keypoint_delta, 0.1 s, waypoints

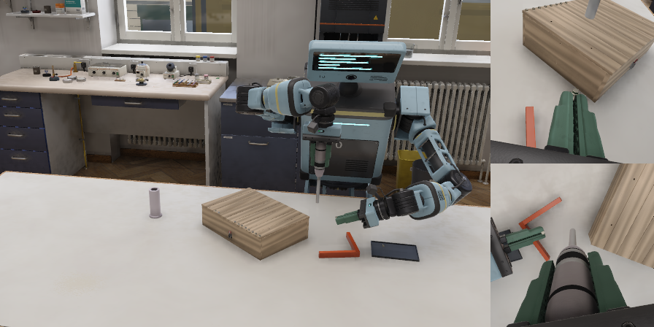R 236 576 1484, -1 100 -3, -97 0 25, 32. L 309 767 1466, -88 40 23, 24 -2 97, 2. Base. Camera 1643, 0 37 93, 100 -1 0

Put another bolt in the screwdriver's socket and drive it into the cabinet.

R499500501469500509532500492 L458508502483449500486448509 B500500500
